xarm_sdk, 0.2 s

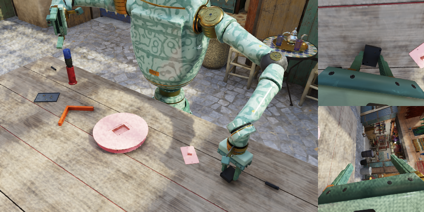R 520 -196 426, 71 68 -16, 10 12 99, 110. L 429 541 43, 1 0 -100, -26 -97 -1, 42. Base. Camera 1132 703 836, -66 -45 -60, -57 82 1
right.set_servo_cartesian([520.0, -195.7, 425.5, 99.0, 1.1, 134.0])
right.set_gripper_position(850)
left.set_servo_cartesian([429.4, 541.0, 42.9, -179.6, -0.6, -15.2])
left.set_gripper_position(328)
base.move(0.0, 0.0, 0.0)

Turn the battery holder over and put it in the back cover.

right.set_servo_cartesian([515.5, -181.2, 423.5, 101.3, 2.2, 136.0])
left.set_servo_cartesian([428.9, 540.9, 42.7, -179.5, -0.7, -15.1])
left.set_gripper_position(251)
base.move(0.0, -0.1, 0.0)
